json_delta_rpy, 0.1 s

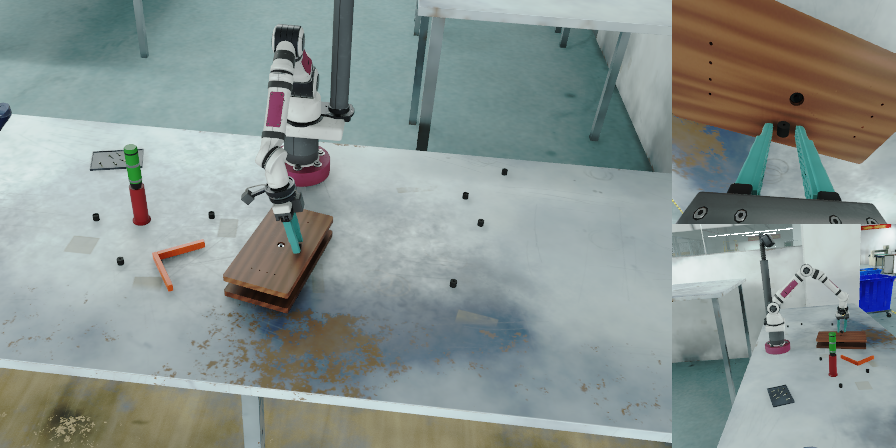R 435 53 86, 0 24 -97, -100 0 0, 30. Camera 1758 244 1191, -79 -6 -62, -11 99 4

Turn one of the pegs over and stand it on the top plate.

{"arm": {"position": {"x": -0.3, "y": 0.9, "z": 0.5}, "rotation": {"roll": -6.9, "pitch": 0.0, "yaw": 0.1}}}
